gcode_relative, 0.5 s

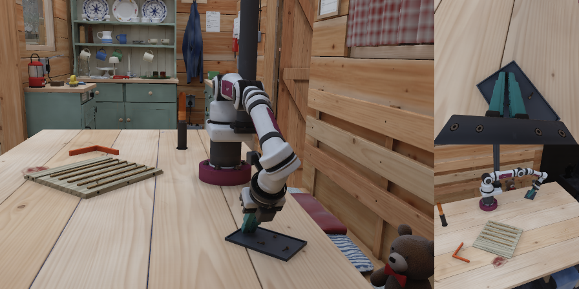R 7 419 778, 7 -61 -79, -99 -11 0, 6. Camera 188 1221 1149, -13 -97 -22, -99 12 2

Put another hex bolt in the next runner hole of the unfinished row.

G91 G1 X5.7 Y-1.9 Z7.5 A0.6 B0.2 C-0.5 S0.1
